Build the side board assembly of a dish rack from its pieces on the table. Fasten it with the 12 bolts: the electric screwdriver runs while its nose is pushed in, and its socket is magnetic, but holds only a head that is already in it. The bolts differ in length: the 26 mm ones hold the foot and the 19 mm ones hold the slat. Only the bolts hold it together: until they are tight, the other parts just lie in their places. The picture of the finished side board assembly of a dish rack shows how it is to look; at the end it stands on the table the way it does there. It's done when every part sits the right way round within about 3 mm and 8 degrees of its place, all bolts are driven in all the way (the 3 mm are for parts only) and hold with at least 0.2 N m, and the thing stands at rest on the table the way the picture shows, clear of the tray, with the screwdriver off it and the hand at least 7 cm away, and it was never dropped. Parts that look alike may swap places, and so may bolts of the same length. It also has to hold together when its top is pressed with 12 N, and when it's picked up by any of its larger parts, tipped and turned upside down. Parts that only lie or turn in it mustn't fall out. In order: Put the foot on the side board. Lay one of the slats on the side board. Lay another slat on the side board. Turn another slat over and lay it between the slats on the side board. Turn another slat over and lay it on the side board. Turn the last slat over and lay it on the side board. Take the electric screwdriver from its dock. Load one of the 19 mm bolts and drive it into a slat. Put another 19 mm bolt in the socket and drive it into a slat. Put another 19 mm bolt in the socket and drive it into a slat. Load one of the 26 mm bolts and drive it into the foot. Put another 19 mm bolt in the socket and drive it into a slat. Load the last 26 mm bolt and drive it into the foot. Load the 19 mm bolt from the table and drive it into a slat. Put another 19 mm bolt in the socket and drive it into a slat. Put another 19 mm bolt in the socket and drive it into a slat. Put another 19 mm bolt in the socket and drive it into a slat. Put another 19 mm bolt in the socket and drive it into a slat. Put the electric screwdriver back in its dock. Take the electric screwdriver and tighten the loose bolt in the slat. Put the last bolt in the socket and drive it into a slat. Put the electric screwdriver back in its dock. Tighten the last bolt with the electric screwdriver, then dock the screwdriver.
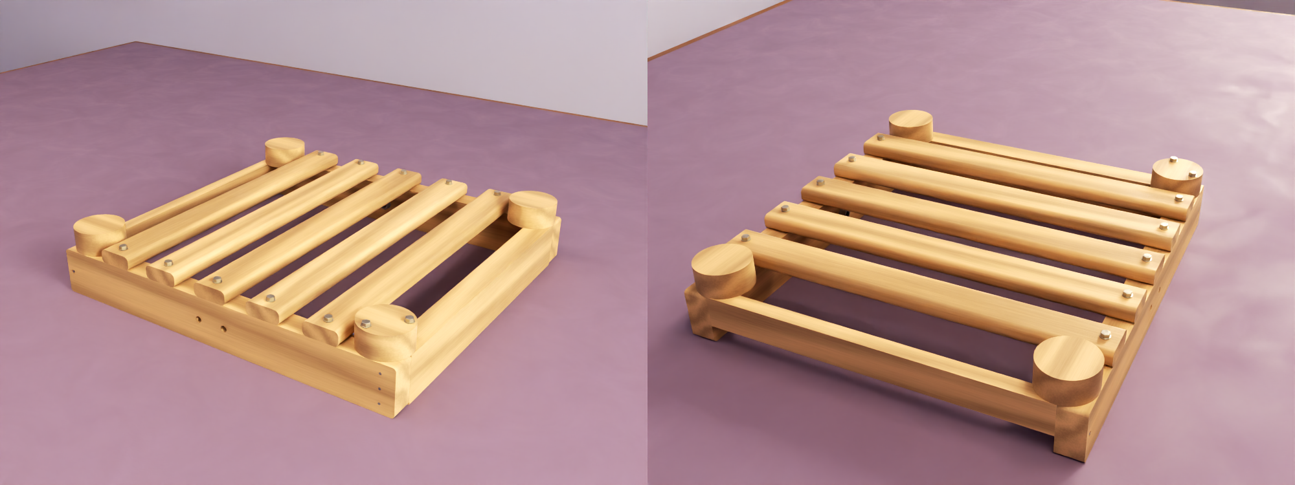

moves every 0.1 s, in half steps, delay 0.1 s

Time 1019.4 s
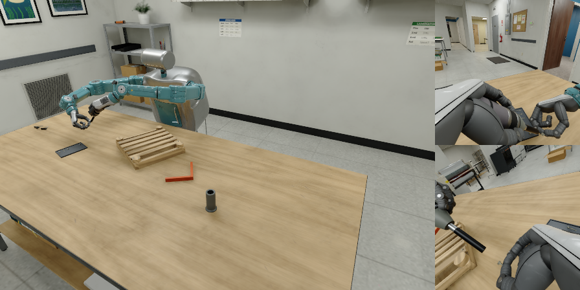C530 R309665607588547500483532407000t518539606i519552608m507545562e290635700 L330638594447574542567506574025t519473623i524433624m505433624e445613589

hold
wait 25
Rt500504497
hold
hold
hold
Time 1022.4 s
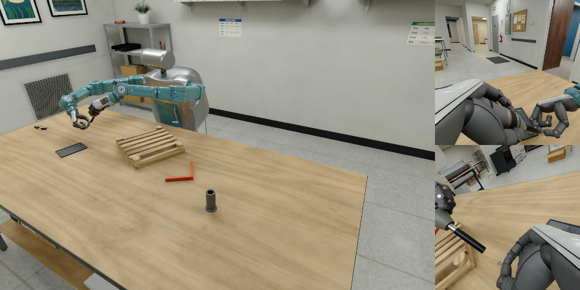C530 R308666607588547500483532407000t517539606i519552608m507545562e290635700 L330638594447574542567506574025t519473623i524433624m505433624e445613589

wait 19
L500500500
L497506505
L492510509
L491512511
L490512508
